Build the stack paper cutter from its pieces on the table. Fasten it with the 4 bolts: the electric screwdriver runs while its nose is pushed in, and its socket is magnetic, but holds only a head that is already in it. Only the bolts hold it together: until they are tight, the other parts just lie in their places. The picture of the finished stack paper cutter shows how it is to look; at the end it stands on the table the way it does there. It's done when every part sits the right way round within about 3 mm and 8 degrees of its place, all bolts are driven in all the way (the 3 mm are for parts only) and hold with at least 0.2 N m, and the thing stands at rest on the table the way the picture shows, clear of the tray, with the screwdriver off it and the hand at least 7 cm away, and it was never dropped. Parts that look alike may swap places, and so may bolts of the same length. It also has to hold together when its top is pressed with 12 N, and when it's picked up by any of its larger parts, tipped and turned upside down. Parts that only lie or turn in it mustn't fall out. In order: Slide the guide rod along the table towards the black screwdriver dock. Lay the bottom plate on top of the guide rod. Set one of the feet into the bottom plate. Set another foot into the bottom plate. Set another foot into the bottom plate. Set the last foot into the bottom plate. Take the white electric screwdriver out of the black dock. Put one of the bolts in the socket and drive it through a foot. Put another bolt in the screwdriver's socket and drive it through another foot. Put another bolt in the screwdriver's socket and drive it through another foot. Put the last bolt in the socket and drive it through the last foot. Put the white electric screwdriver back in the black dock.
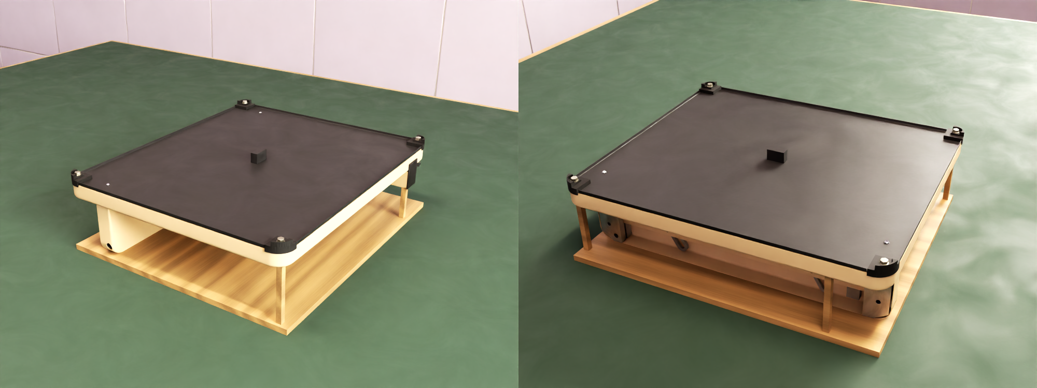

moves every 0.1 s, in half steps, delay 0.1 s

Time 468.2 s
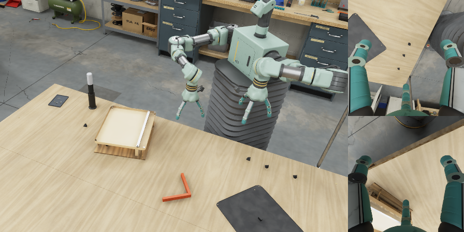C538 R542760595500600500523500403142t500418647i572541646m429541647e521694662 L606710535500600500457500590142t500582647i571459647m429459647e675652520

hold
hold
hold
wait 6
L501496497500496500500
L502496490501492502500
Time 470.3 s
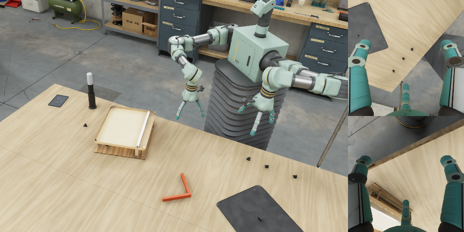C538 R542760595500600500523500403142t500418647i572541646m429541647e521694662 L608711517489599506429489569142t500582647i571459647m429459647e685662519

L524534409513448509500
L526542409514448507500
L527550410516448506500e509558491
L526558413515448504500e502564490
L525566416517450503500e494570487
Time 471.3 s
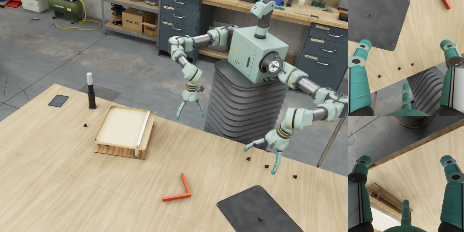C538 R542760595500600500523500403142t500418647i572541646m429541647e521694662 L615733484478596515403476508142t500582647i571459647m429459647e685683516

L504570443508462490500e450544481
Re503500497 L501564445507464486500e445536481
L498556448504466485500
L498546448501468484500e437522483
L498530444499470483500
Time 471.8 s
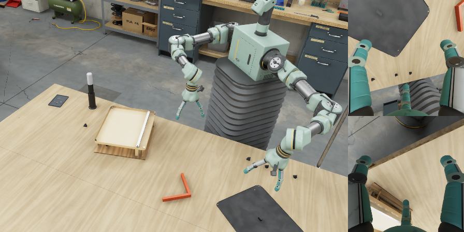C538 R542760595500600500523500403142t500418647i572541646m429541647e521694662 L616746473481597516403483484142t500582647i571459647m429459647e676690513

L499518445496472482500e437498483
L503512448492474484500
L506502451492474482500e444486488
L510486449490476483500
L511480453488478484500e449476490
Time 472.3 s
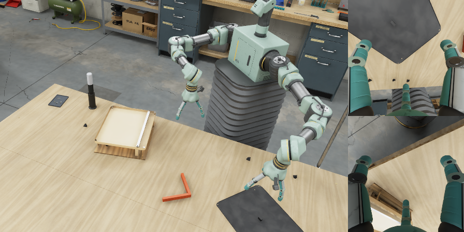C538 R542760595500600500523500403142t500418647i572541646m429541647e521694662 L616751462489599511406493467142t500582647i571459647m429459647e667689511

L511480457489482485500
L513478461488482488500e460480494
L511476466489484490500
L512476473490486492500
L510478478492490493500
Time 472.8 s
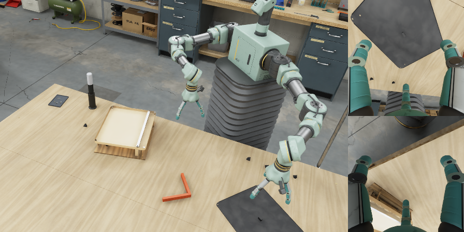C538 R542760595500600500523500403142t500418647i572541646m429541647e521693662 L618747454497600504410499455142t500582647i571459647m429459647e661685510

L509482485495492494500
L507486490
hold
hold
L502496504498500501500
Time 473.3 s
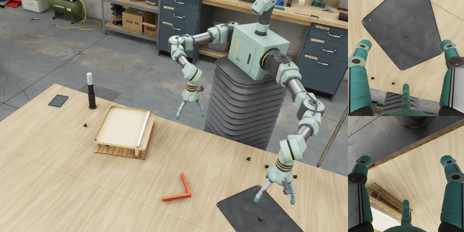C538 R542760595500600500523500403142t500418647i572541646m429541647e521693662 L619745450500600501412500452142t500582647i571459647m429459647e658684510

hold
hold
hold
hold
hold
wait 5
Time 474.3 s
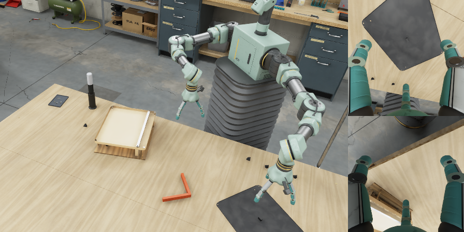C538 R542760595500600500523500403142t500418647i572541646m429541647e521693662 L619745450500600500412500452142t500582647i571459647m429459647e659684510

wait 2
B506498498
B518494494
B530489490
B537487487
B538487487
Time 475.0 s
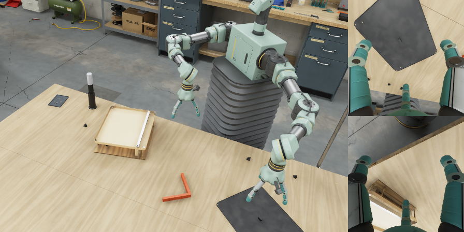C538 R530760596500600500521500402142t500418647i572541646m429541647e510693664 L604745450499600500411500454142t500582647i571459647m429459647e644684508

B533489489
L512494503 B520493493
hold
hold
hold
